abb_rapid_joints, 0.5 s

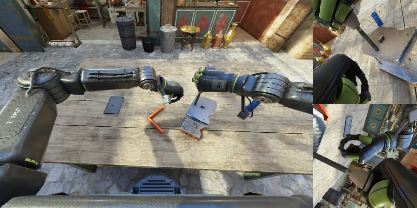R joints 116 75 -118 130 62 -16 -47, 486 -183 284, 93 9 -37, -12 99 -6, 0, tips 15 40 123, 21 48 124, 5 46 122, -12 47 122, -28 47 108. L joints 89 21 -95 101 71 -42 24, 464 -92 163, 7 -13 -99, -45 88 -15, 0, tips 17 -40 106, 19 -51 108, 7 -44 64, -10 -41 57, -21 -41 51. Torso joints 376. Base. Head 0 50. Camera 99 -1 580, 64 0 -77, 0 -100 0
T_ROB_R: MoveAbsJ [116.0,75.5,-118.0,130.4,62.0,-15.6,-46.5], vmax, fine, tool0;
T_ROB_R: g_MoveTo 0.0;
T_ROB_R: Set_thumb [15.1,40.3,122.8];
T_ROB_R: Set_index [21.1,48.0,124.0];
T_ROB_R: Set_middle [4.8,46.0,121.9];
T_ROB_R: Set_ring [-12.2,47.0,121.6];
T_ROB_R: Set_little [-27.6,46.6,107.5];
T_ROB_L: MoveAbsJ [89.1,21.3,-94.8,100.6,71.0,-42.2,24.3], vmax, fine, tool0;
T_ROB_L: g_MoveTo 0.0;
T_ROB_L: Set_thumb [17.2,-40.3,106.4];
T_ROB_L: Set_index [19.2,-50.7,107.7];
T_ROB_L: Set_middle [6.7,-43.8,63.8];
T_ROB_L: Set_ring [-9.5,-41.4,56.7];
T_ROB_L: Set_little [-21.2,-40.9,51.5];
Set_torso [375.8];
Set_base [0.0,0.0,0.0];
Set_head [0.0,50.0];

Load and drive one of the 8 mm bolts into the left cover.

T_ROB_R: MoveAbsJ [116.0,75.3,-118.2,130.5,62.1,-16.1,-46.6], vmax, fine, tool0;
T_ROB_R: Set_thumb [22.2,64.3,111.9];
T_ROB_R: Set_index [18.7,29.3,114.1];
T_ROB_R: Set_middle [5.1,44.7,121.3];
T_ROB_R: Set_little [-29.0,44.1,106.9];
T_ROB_L: MoveAbsJ [88.8,22.4,-94.8,101.4,69.4,-42.6,26.2], vmax, fine, tool0;
T_ROB_L: Set_thumb [18.2,-40.3,105.4];
T_ROB_L: Set_index [19.2,-51.7,106.7];
T_ROB_L: Set_middle [6.7,-43.7,65.8];
T_ROB_L: Set_ring [-10.3,-42.1,59.1];
T_ROB_L: Set_little [-20.6,-40.8,53.7];
Set_base [-0.1,-0.1,0.0];
